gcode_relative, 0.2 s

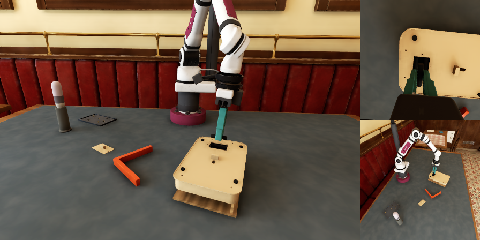R 379 97 97, -2 -6 -100, 95 -30 0, 10. Camera 898 12 334, -93 -5 -35, -6 100 1

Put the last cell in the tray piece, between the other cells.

G91 G1 X-0.4 Y0.8 Z-1.2 A-0.4 B-0.1 C0.0 S0.0
